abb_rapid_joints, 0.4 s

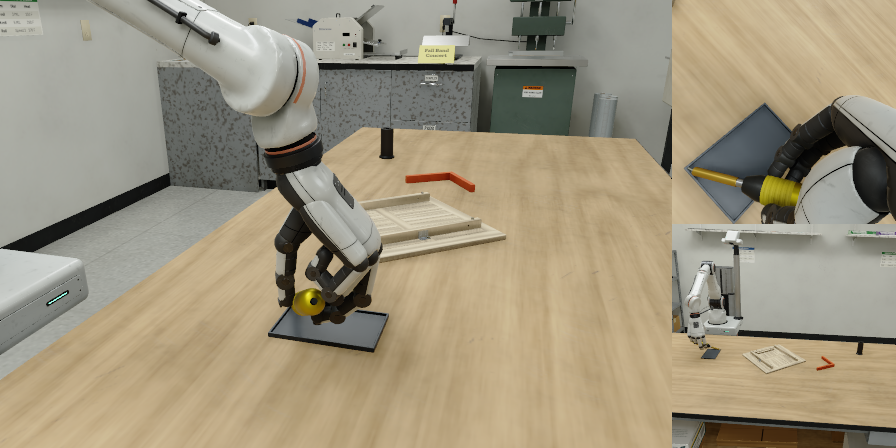R joints -1 23 95 -4 57 -34, 629 67 827, -39 -2 -92, 88 27 -38, 25, tips 21 44 176, 34 90 178, 9 88 178, -15 61 79, -31 59 72. Torso joints 380. Base. Camera 858 -542 1167, -28 90 -34, 96 29 -1
MoveAbsJ [-1.5,23.3,95.4,-3.8,56.7,-34.3], vmax, fine, tool0;
g_MoveTo 24.6;
Set_thumb [21.0,43.6,176.4];
Set_index [33.5,90.4,177.8];
Set_middle [9.0,88.4,178.0];
Set_ring [-14.5,61.4,79.4];
Set_little [-31.3,58.8,72.5];
Set_torso [380.0];
Set_base [0.0,0.0,0.0];

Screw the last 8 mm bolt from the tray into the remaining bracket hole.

MoveAbsJ [-1.0,23.2,96.4,-2.2,56.5,-33.9], vmax, fine, tool0;
g_MoveTo 9.9;
Set_thumb [24.0,68.5,168.4];
Set_index [31.8,77.9,174.2];
Set_middle [7.7,75.4,172.8];
Set_ring [-14.7,61.7,78.8];
Set_little [-30.7,58.9,72.7];
